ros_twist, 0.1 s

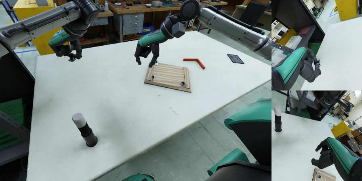R 471 -271 261, 0 0 -100, 71 70 0, 17, tips 15 24 125, 15 69 125, 7 44 74, -10 40 66, -21 39 60. L 613 -10 258, 3 3 -100, -65 -76 -5, 1, tips 18 -36 105, 19 -59 107, 6 -45 63, -10 -43 56, -22 -42 51. Base. Head -27 40. Camera 133 -39 528, 59 -35 -73, -45 -89 6

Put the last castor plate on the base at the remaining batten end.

right_twist: {linear: {x: 0.000, y: 0.000, z: 0.000}, angular: {x: 0.00, y: 0.00, z: 0.00}}
right_gripper: {position: 0.017}
right_thumb: {thumb_x: 0.000, thumb_y: 0.000, thumb_z: 0.000}
right_index: {index_x: 0.000, index_y: 0.000, index_z: 0.000}
right_middle: {middle_x: 0.000, middle_y: 0.000, middle_z: 0.000}
right_ring: {ring_x: 0.000, ring_y: 0.000, ring_z: 0.000}
right_little: {little_x: 0.000, little_y: 0.000, little_z: 0.000}
left_twist: {linear: {x: 0.000, y: 0.000, z: 0.000}, angular: {x: 0.00, y: 0.00, z: 0.00}}
left_gripper: {position: 0.000}
left_thumb: {thumb_x: 0.000, thumb_y: 0.000, thumb_z: 0.000}
left_index: {index_x: 0.000, index_y: 0.000, index_z: 0.000}
left_middle: {middle_x: 0.000, middle_y: 0.000, middle_z: 0.000}
left_ring: {ring_x: 0.000, ring_y: 0.000, ring_z: 0.000}
left_little: {little_x: 0.000, little_y: 0.000, little_z: 0.000}
cmd_vel: {linear: {x: 0.000, y: -0.053}, angular: {z: 0.00}}
head: {pan: 0.00, tilt: 0.00}
